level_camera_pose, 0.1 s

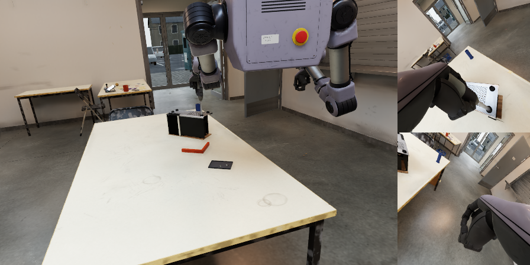R 526 279 1362, 0 100 0, -8 0 100, 0, tips 16 41 108, 21 51 108, 5 44 69, -11 41 61, -27 38 56. L -18 288 1568, -3 100 2, 19 3 -98, 23, tips 22 -21 124, 22 -63 125, 5 -56 125, -12 -43 56, -28 -40 51. Base. Camera 591, -2 33 94, 100 7 0
R632570590500600500492500600000t500500500i500500500m500500500r500500500l500500500 L496572642497600502519503402023t500500500i500500500m500500500r500500500l500500500 B500500500

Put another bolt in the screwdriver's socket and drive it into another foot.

Rt500501500i500499500m500500499 L496574642497600502519503402009t497460484i498525489m500510495
